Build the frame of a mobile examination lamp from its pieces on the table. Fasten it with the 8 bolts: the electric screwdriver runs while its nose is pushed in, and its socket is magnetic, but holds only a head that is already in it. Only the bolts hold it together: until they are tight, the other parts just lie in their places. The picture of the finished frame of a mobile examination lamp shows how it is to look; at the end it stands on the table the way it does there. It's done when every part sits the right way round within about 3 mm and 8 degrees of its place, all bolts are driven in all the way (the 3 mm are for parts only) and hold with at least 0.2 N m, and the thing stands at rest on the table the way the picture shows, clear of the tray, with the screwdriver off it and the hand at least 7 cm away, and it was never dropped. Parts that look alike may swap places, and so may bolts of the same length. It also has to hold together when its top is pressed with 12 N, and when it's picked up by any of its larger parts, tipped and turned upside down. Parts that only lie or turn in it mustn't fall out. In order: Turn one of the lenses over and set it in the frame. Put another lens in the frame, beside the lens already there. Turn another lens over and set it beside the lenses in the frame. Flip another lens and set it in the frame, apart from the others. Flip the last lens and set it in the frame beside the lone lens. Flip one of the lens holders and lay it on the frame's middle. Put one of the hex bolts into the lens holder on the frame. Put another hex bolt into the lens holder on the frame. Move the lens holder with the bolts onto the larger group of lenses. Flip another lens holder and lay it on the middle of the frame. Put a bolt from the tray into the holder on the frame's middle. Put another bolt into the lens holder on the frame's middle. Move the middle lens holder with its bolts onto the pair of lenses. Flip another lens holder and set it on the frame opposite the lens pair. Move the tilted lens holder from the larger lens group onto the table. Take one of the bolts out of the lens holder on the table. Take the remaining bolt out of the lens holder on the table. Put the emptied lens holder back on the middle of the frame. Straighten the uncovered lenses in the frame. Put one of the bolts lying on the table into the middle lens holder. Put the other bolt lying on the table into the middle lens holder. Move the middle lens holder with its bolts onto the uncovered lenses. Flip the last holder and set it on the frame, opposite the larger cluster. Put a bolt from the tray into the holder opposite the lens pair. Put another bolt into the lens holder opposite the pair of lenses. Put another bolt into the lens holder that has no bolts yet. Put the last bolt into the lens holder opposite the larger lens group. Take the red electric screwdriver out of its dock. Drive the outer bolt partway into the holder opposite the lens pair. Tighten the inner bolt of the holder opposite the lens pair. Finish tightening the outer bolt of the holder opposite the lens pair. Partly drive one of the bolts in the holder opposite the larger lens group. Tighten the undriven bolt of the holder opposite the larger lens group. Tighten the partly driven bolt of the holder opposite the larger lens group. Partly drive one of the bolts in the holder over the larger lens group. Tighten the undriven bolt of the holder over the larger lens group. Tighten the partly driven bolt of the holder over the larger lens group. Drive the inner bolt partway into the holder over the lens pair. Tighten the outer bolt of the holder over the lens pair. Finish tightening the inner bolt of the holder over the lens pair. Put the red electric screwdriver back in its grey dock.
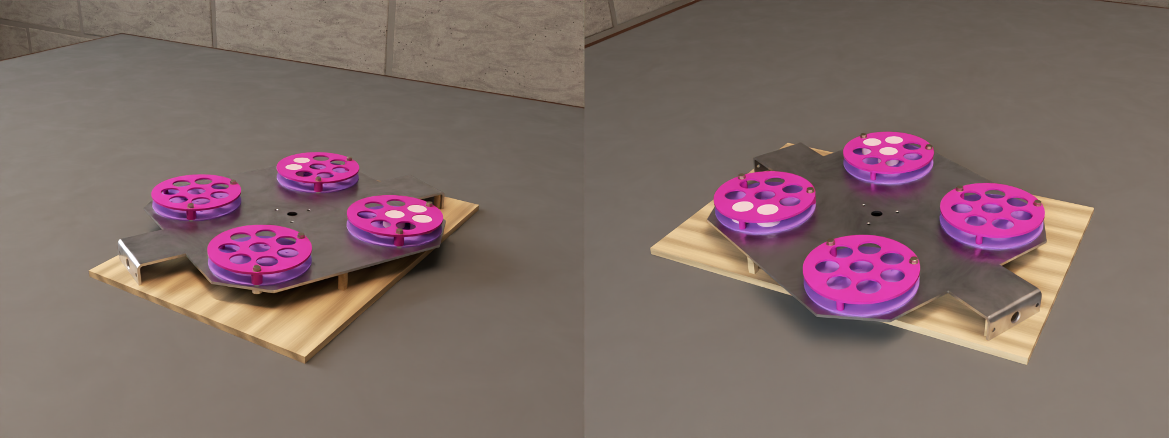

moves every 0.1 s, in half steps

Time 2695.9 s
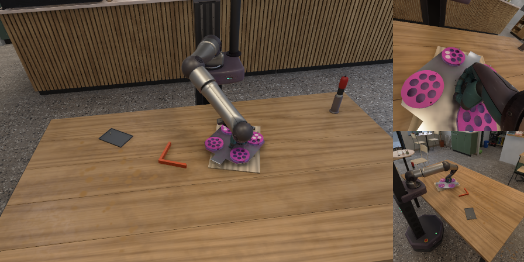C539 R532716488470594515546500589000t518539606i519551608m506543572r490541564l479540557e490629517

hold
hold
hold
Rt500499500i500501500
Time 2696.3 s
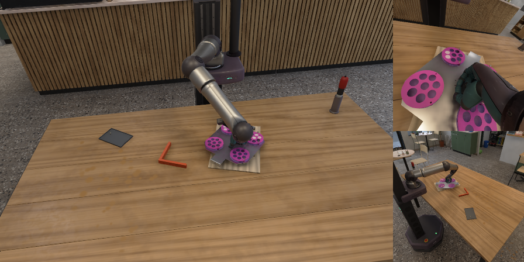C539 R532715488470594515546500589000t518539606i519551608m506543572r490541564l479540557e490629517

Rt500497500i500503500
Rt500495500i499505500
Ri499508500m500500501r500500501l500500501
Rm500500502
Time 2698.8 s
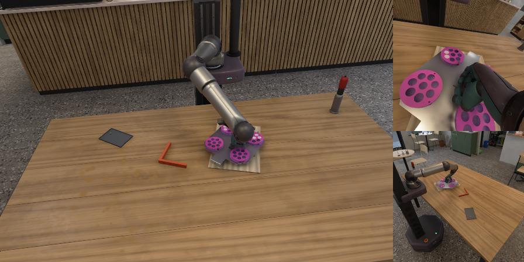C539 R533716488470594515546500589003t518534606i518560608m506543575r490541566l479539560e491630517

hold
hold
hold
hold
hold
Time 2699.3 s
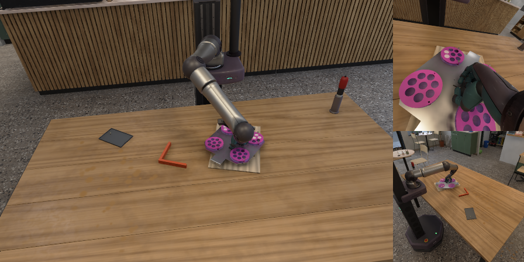C539 R533716488470594515546500589003t518534606i518560608m506543575r490541566l479539560e491630517

hold
hold
hold
hold
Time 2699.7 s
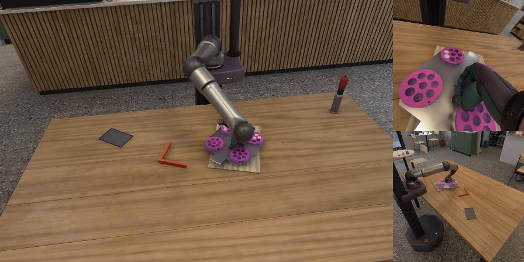C539 R533716488470594515546500589003t518534606i518560608m506543575r490541566l479539560e491630517

hold
Rt499504500i500495500
hold
Ri501495500
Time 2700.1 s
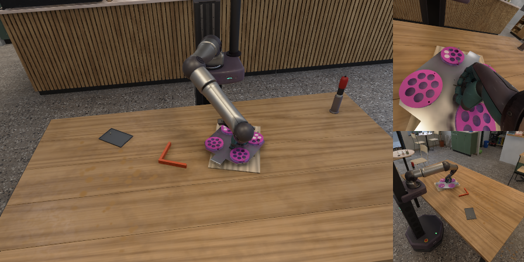C539 R533716488470594515546500589000t517537606i519556608m506543575r490541566l479539560e491630517

Rt500502500i500495500
Ri500495500
Rt500497500i500499500
Rt500501499i500498499m500500498r500500499l500500499
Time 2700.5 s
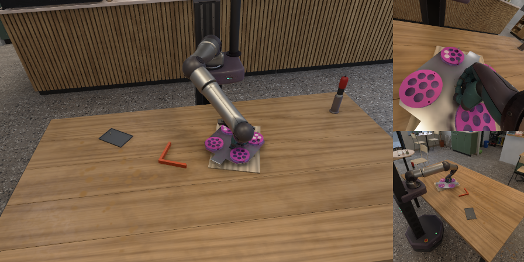C539 R533716488470594515546500589000t517537606i519552608m506543574r490541566l479539560e491630517

Rm500500497r500500498l500500498
Ri500498499m500500497r500500497l500500497
Rm500500497r500500497
hold
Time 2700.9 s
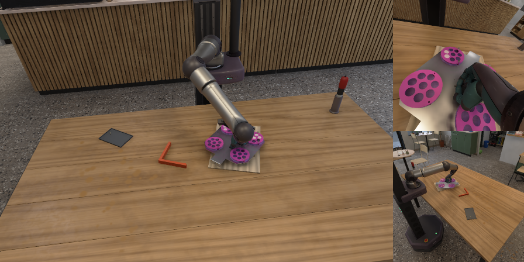C539 R533716488470594515546500589000t517538606i519552608m506543571r490541563l479540557e491630517

Rl500500499
hold
hold
hold
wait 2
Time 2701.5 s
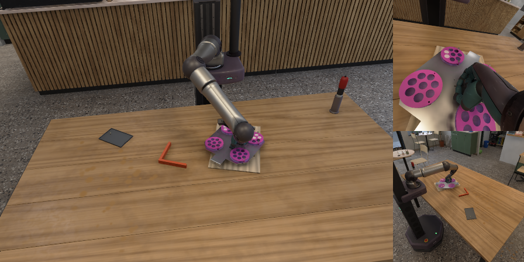C539 R533716488470594515546500589000t517538606i519552608m506543570r490540562l479540556e491630517

hold
hold
R498498501
R498496501
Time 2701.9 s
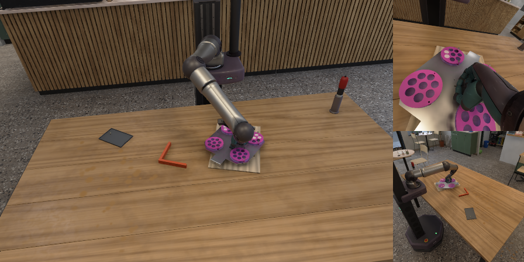C539 R533716488470594515546500589000t517538606i519552608m506543570r490540562l479540556e491630517

R498494501i500498499
R500490500
R501486502
R501486502
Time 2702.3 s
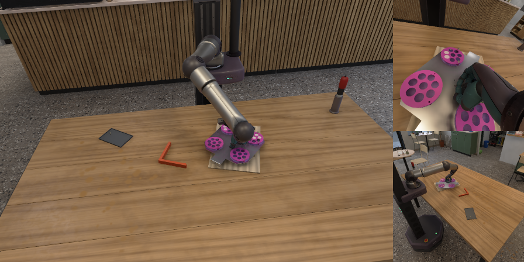C539 R533715488469594515546500589000t517538606i519551608m506543570r490541562l479540556e491629517

R500488503
R498492501
hold
hold
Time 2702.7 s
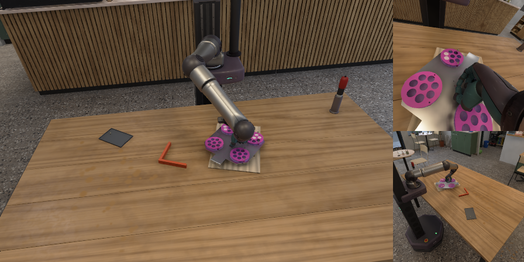C539 R533713488470594515546500589000t517538606i519551608m506543570r490541562l479540556e490628517

hold
R500498503
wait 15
R498494501
R498490501i500499499
R498480501497500502500m500500501r500500501l500500501
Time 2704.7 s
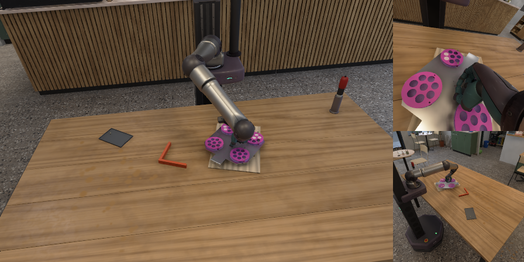C539 R533713488470594515546500589000t517538606i519551608m506543570r490541562l479540556e490628517

R498472504492502503500
R499464506484504509500i500499500
R497456507477506512500m500500501r500500501
R497454510469506515500t501500500l500500501
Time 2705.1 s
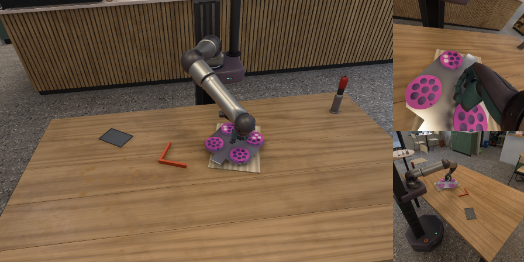C539 R532709488467594511546506588000t517538606i519552608m506543570r490541563l479540557e489622518

R495454511463508517500
R495456511458508521500
R495460511455508520500t499500500
R495464511454506518500m500500501e497418537
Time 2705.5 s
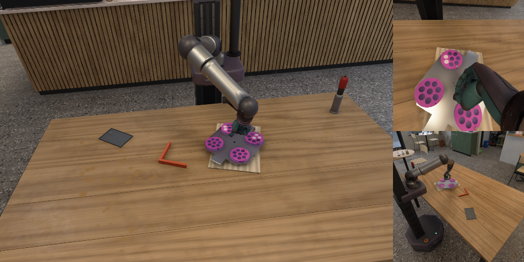C539 R532701489456590492548531582000t518538606i519551608m506543571r490540563l479540558e488608523

R497466512453504514500
R497470512452502512500t500501500
R497472512451500511500
R495476514451498508500
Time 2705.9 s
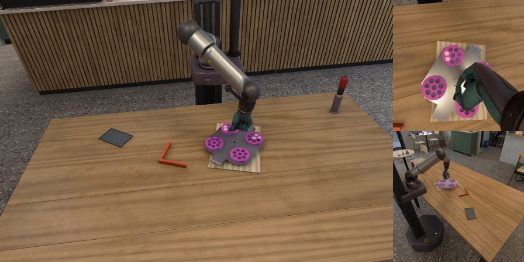C539 R531696489449581470546555570000t517538606i519551608m506543572r490540563l479540558e488595530

R494478512450494506500
R491480511451492504500
R491480511453488500500r500500501e507436554
R489482513453486497500
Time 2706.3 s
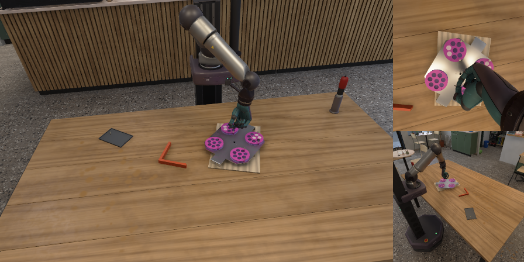C539 R530693490448568448542573554000t517538606i519551608m506543572r490540564l479540558e490583538

R489482513455482493500i500499499
R489484513457478489500
R489484513461474487500
R487486512465472483500e491456559
